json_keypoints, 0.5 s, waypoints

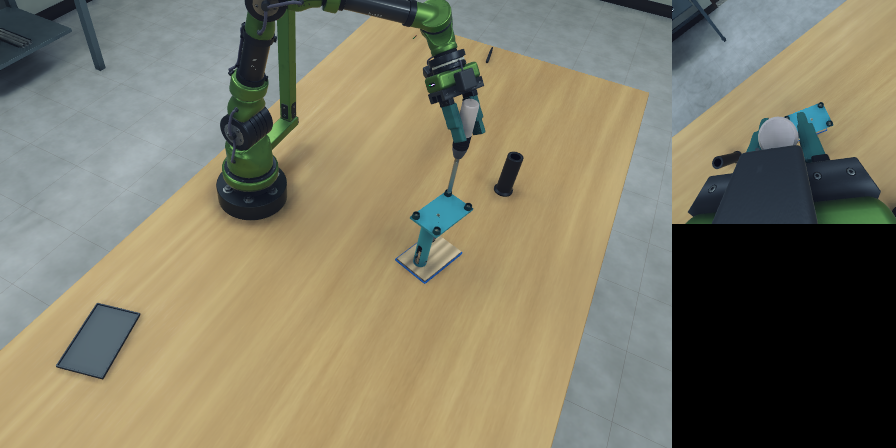R 454 105 1077, 58 -31 -75, -50 -87 -3, 37. Camera 613 -773 1724, -30 61 -74, 87 48 4
{"arm": {"points": [383.9, 142.4, 1167.3, 468.1, 130.3, 1078.1, 439.7, 80.7, 1076.3]}}

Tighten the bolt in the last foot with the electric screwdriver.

{"arm": {"points": [384.7, 142.5, 1162.2, 465.0, 125.7, 1071.5, 441.5, 84.9, 1070.5]}}
